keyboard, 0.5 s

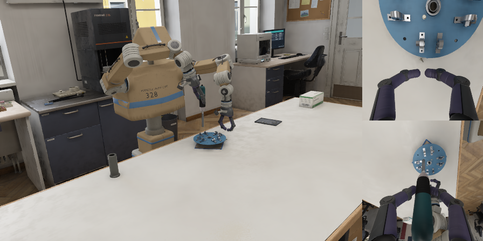R 83 376 1474, 35 92 15, -33 -3 94, 24, tips 0 -19 146, 0 21 146. L 222 590 1580, 0 100 0, -59 0 81, 7, tips 0 12 130, 0 -12 131. Base. Camera 643, -2 31 95, 100 7 0

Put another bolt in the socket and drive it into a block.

R> x15 L> a1 f24 s1
